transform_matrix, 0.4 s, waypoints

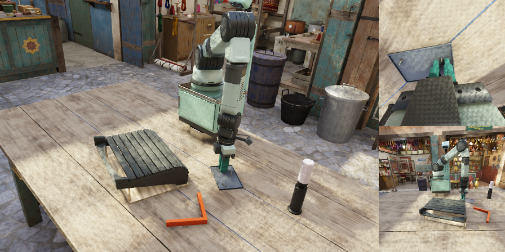R 198 266 17, 0 0 -100, -55 -83 0, 14. Camera 998 838 713, -63 -62 -47, -71 70 5
matrix: 0.832 -0.554 0.001 0.198 -0.554 -0.832 -0.004 0.266 0.003 0.002 -1.000 0.017; gripper: 0.014

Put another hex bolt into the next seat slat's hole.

matrix: 0.901 -0.429 -0.055 0.196 -0.429 -0.903 0.026 0.267 -0.061 0.000 -0.998 0.042; gripper: 0.026
